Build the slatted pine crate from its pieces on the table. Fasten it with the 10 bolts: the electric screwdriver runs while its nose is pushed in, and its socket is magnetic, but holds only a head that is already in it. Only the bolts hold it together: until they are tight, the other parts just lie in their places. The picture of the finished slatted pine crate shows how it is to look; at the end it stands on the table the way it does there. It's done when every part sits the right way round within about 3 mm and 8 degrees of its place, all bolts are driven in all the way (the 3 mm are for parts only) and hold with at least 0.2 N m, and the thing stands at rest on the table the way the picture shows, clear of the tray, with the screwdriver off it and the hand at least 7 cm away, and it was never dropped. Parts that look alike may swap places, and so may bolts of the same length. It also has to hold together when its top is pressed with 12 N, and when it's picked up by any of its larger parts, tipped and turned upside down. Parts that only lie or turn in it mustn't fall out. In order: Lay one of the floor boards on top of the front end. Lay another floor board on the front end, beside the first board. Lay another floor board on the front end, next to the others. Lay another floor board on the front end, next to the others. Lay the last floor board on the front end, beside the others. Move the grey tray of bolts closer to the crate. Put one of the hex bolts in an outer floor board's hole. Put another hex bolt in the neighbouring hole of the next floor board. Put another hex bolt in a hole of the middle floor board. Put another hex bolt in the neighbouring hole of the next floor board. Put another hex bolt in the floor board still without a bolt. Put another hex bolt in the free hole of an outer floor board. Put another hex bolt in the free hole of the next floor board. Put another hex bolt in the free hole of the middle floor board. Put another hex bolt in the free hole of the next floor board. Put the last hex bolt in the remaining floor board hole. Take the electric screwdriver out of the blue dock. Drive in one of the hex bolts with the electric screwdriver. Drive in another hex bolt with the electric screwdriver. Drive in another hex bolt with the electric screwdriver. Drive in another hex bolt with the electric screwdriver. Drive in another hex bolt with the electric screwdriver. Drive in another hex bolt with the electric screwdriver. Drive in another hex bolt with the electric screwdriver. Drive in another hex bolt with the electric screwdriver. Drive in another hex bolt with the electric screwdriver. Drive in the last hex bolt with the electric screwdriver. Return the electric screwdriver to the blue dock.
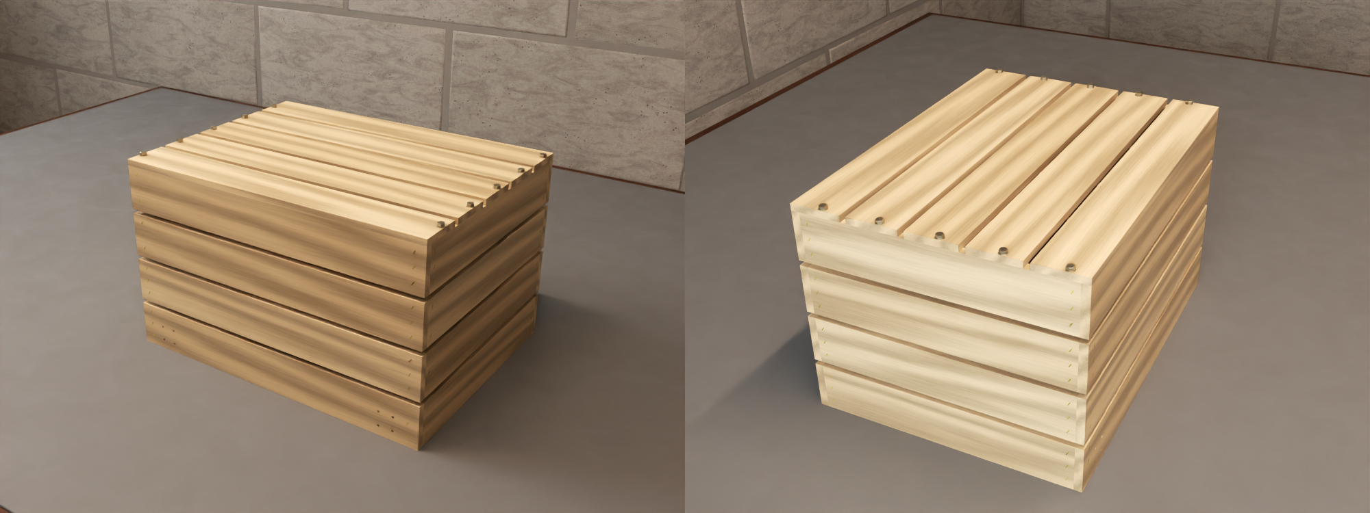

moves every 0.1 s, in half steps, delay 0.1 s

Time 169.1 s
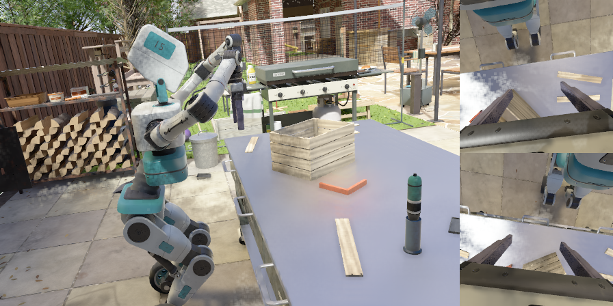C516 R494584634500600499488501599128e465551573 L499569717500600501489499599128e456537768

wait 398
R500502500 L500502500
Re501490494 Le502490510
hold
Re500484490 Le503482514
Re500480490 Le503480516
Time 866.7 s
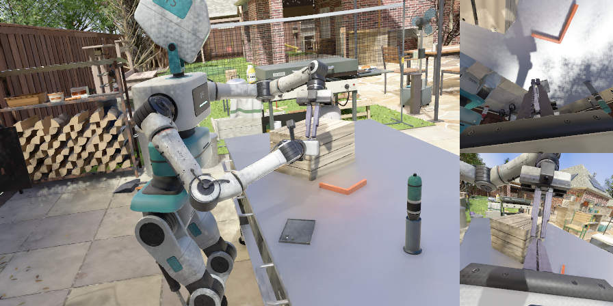C516 R560598597544516589590500456002e465600503 L558593595477585452590499456012e527559679

L500500500
hold
hold
hold
hold
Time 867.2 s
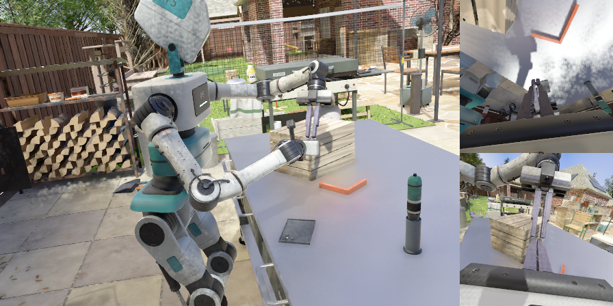C516 R560598597544516589590500456002e465600503 L558593595477585452590500456008e527559679

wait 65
R500500500500500500514
hold
hold
hold
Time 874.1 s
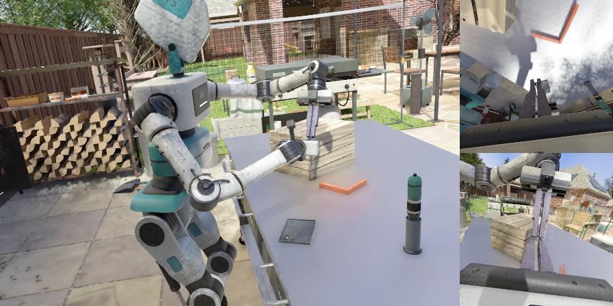C516 R560598597544516589590500456015e465600503 L558593595477585452590500456006e527559679

R500500498 L500498500
R492502483 L499484504
R482506463497500503500 L499466513
R471520443485498514500 L497468542
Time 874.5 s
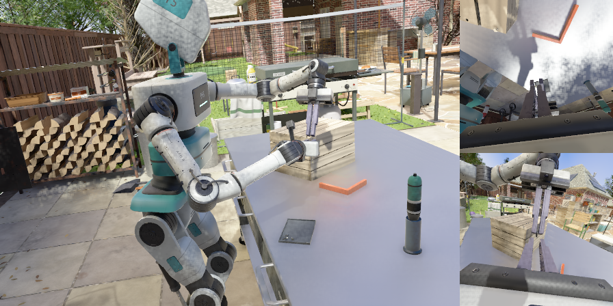C516 R558599593544517588590500456016e462600501 L558589596477585452590500456006e527557680

R466534430471498527500 L492480574500502500500
R463542428460496533500 L490490592500504500500
R463544428455496539496 L490496601500504500500
R463544426453498539500 L488498601500504502500
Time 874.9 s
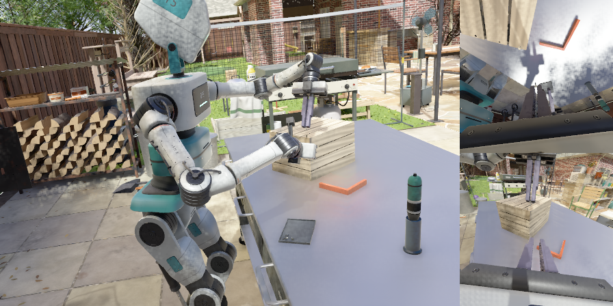C516 R550607577534550580589509456016e462586489 L556586615477585452589499454006e523557695

R463544424451500540500 L488500601500504502500
R463544424451502538506 L488504593500504500500
R462540422451502538500 L491508580500504500500
R462540420449504536500 L494528555502504502500
